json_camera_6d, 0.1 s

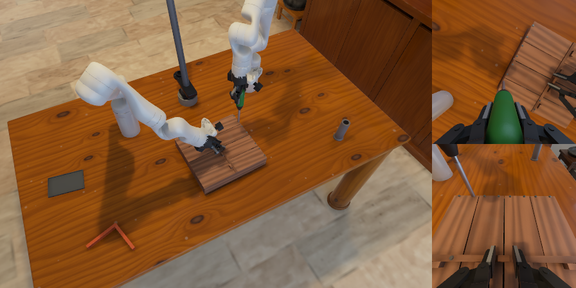R 14 2 1367, 55 18 81, 50 71 -50, 28. L 101 -203 1341, 2 58 82, -55 69 -47, 36. Camera 1966, 1 -58 -82
{"right": {"position": [0.014, 0.002, 1.367], "rotation": [0.668, -0.682, -0.297, 0.501, 0.708, -0.498], "gripper": 0.028}, "left": {"position": [0.101, -0.203, 1.341], "rotation": [0.835, 0.439, -0.331, -0.549, 0.688, -0.474], "gripper": 0.036}}

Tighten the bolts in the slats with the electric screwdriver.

{"right": {"position": [0.014, 0.002, 1.367], "rotation": [0.668, -0.682, -0.298, 0.501, 0.708, -0.498], "gripper": 0.028}, "left": {"position": [0.101, -0.201, 1.345], "rotation": [0.835, 0.440, -0.330, -0.549, 0.689, -0.472], "gripper": 0.000}}
